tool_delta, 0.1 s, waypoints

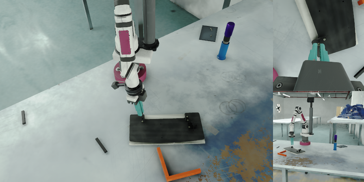R -30 794 564, 12 99 -4, -43 1 -90, 6. Camera 857, -5 76 65, 100 6 0

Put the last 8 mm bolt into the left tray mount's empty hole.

R497502519499500500494
